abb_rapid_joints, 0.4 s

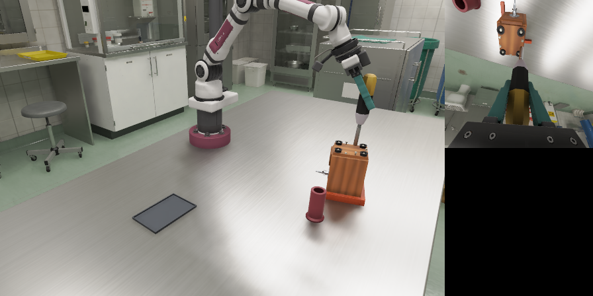R joints 9 33 72 2 56 -48, 582 -37 276, 50 14 -85, -27 96 0, 34. Camera 745 -935 530, -53 73 -43, 81 59 0
MoveAbsJ [8.9,32.9,71.8,2.4,55.7,-48.1], vmax, fine, tool0;
g_MoveTo 33.7;

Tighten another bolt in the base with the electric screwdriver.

MoveAbsJ [8.9,32.8,71.0,1.9,56.9,-48.1], vmax, fine, tool0;
g_MoveTo 0.5;
